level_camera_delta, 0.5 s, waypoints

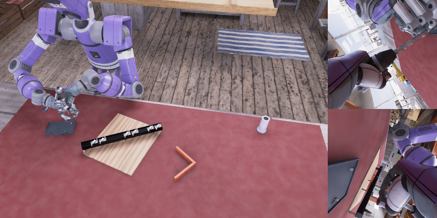R -476 1002 956, 53 26 -81, 84 0 55, 0, tips 18 39 107, 20 51 108, 7 45 64, -11 42 57. L -492 875 884, -21 26 -94, 97 -8 -23, 0, tips 36 -65 102, 20 -36 70, 6 -35 69, -9 -32 65. Base. Camera 1082, 0 70 72, 100 1 0

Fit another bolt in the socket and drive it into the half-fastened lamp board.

R500501500t499505497i500498498m500500500r501499501 L500502500501500500500t498495497i501493485m499491490r499489488 B500500500
